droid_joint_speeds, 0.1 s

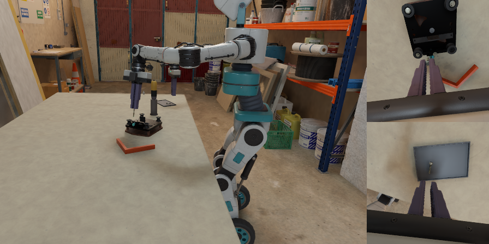R joints 70 47 -80 101 76 -88 -155, 461 -227 76, 0 0 -100, 47 -88 0, 13. L joints 81 46 -83 83 -107 94 -70, 544 344 134, 6 20 -98, -96 27 0, 8. Torso joints 358. Base. Camera 131 1553 491, 13 -94 -32, -99 -15 4

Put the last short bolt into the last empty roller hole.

[-0.08, -0.14, -0.04, -0.21, -0.09, 0.11, -0.06, 0.90, -0.08, -0.02, -0.02, -0.02, -0.04, -0.08, 0.02, 1.00, 0.000, 0.000, 0.000, 0.00]
